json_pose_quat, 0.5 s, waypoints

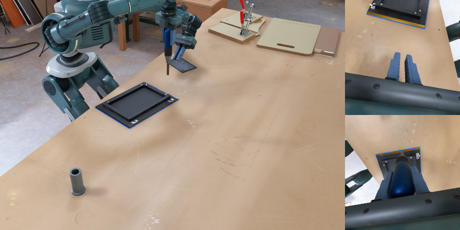R 471 4 265, 0 -1 -100, 99 -17 0, 35. L 423 182 92, -6 -75 -66, -98 16 -8, 11. Base. Camera 1247 -1395 991, -39 72 -58, 88 48 2
{"right": {"position": [0.471, 0.004, 0.265], "rotation": [0.002, 0.765, 0.645, -0.003], "gripper": 0.035}, "left": {"position": [0.423, 0.182, 0.092], "rotation": [0.288, 0.579, -0.704, 0.295], "gripper": 0.011}, "base": [0.000, 0.000, 0.000]}

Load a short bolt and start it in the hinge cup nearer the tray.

{"right": {"position": [0.520, -0.055, 0.220], "gripper": 0.000}, "left": {"position": [0.427, 0.265, 0.067], "rotation": [0.106, 0.566, -0.811, 0.106]}}
